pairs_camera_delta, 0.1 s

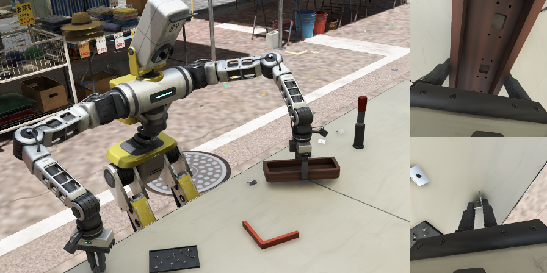R -309 377 1337, 6 90 43, -97 -4 22, 17. L 355 118 1709, 6 90 43, 2 43 -90, 99. Base. Camera 930, -6 -90 -43

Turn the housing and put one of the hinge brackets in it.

R: position x=+0 y=+0 z=+0 grip=-3 | L: position x=+0 y=+1 z=+9 rotation rx=-0.5 ry=-7.1 rz=-3.4 grip=-10 | base forward=+0 left=+0 turn_left=+0.0
